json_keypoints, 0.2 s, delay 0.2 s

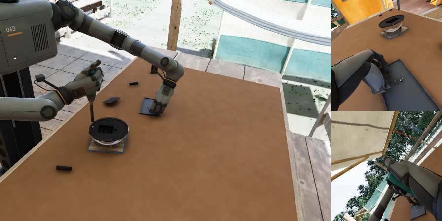R 458 11 1059, -25 92 30, 96 21 17, 0, tips 71 94 78, 24 40 87, 6 34 79, -12 30 73. L 560 279 769, -28 -7 -96, -35 94 3, 1, tips 17 -34 107, 25 -59 109, 6 -44 75, -13 -40 67. Base. Camera 1068 -659 1478, -36 76 -55, 87 48 10
{"right": {"points": [488.6, -99.7, 1023.6, 448.4, 8.6, 1057.7, 467.7, 12.8, 1061.0], "thumb": [70.5, 94.0, 78.2], "index": [23.9, 40.0, 86.9], "middle": [5.6, 33.5, 79.2], "ring": [-12.0, 29.7, 73.1]}, "left": {"points": [593.9, 287.0, 884.4, 556.8, 288.2, 769.8, 564.0, 269.0, 769.1], "thumb": [17.1, -34.1, 107.2], "index": [25.0, -58.6, 108.6], "middle": [5.6, -43.6, 74.6], "ring": [-13.1, -40.1, 66.7]}, "base": [0.0, 0.0, 0.000]}

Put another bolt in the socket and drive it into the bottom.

{"right": {"points": [488.8, -100.1, 1024.7, 448.6, 8.4, 1058.2, 467.8, 12.6, 1061.5], "thumb": [66.6, 95.1, 79.5], "index": [23.9, 39.7, 79.4], "middle": [5.6, 35.1, 71.9], "ring": [-12.1, 30.5, 68.1]}, "left": {"points": [593.8, 287.0, 877.3, 556.6, 288.3, 762.8, 564.0, 268.8, 762.0], "thumb": [17.2, -33.2, 107.1], "index": [24.6, -58.7, 108.6], "middle": [5.6, -43.6, 74.7], "ring": [-13.2, -39.9, 66.3]}, "base": [-0.1, 0.0, 0.000]}
